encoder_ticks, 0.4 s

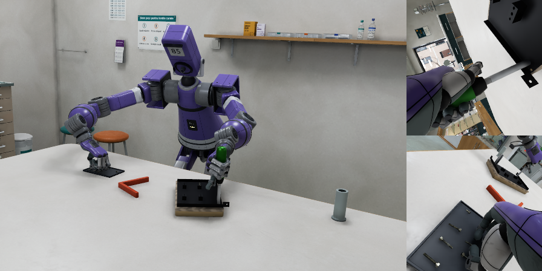R joints 106 41 -73 61 111 -73 -72, 605 -201 767, 0 0 -100, 8 100 0, 4, tips 17 34 106, 18 61 108, 7 44 74, -10 40 66. L joints 104 33 -50 43 28 -28 -51, 829 425 900, 60 73 -34, -75 66 9, 0, tips 65 -96 79, 21 -30 71, 5 -28 60, -11 -25 55. Torso joints 294. Base. Camera 2004 725 1324, -92 -31 -23, -33 94 4
3249,2510,1218,2748,3306,1215,1224,4,17,34,106,18,61,108,7,44,74,-10,40,66,3228,2422,1481,2540,2368,1731,1470,0,65,-96,79,21,-30,71,5,-28,60,-11,-25,55,294,0,0,2048

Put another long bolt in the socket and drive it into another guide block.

3236,2507,1220,2742,3301,1226,1219,4,17,33,107,18,61,108,7,44,75,-10,40,66,3222,2417,1481,2530,2355,1739,1478,0,65,-95,80,22,-31,66,5,-32,59,-11,-29,51,294,0,0,2048
